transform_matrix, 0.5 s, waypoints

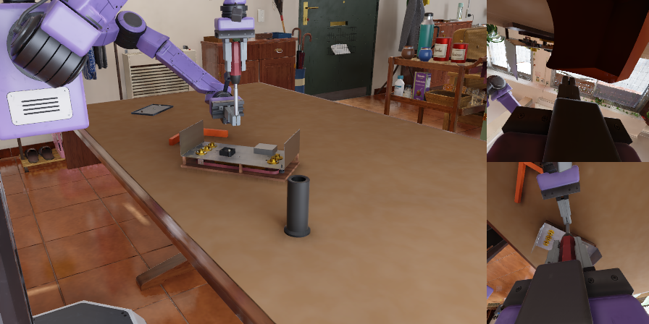R 534 -38 990, 0 0 -100, 98 -22 0, 28. L 536 -28 842, -21 -97 -14, 98 -22 0, 1. Base. Camera -7 -1072 1155, 45 82 -35, 88 -48 -2
right matrix: 0.222 0.975 -0.003 0.534 0.975 -0.222 0.001 -0.038 0.000 -0.003 -1.000 0.990; gripper: 0.028
left matrix: 0.028 0.976 -0.214 0.536 0.134 -0.216 -0.967 -0.028 -0.991 -0.002 -0.137 0.842; gripper: 0.001
base: 0.000 0.000 0.000

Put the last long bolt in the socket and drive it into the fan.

right matrix: 0.222 0.975 -0.004 0.534 0.975 -0.222 -0.004 -0.038 -0.004 -0.003 -1.000 0.991; gripper: 0.000
left matrix: 0.028 0.976 -0.214 0.536 0.133 -0.216 -0.967 -0.027 -0.991 -0.002 -0.136 0.842; gripper: 0.017
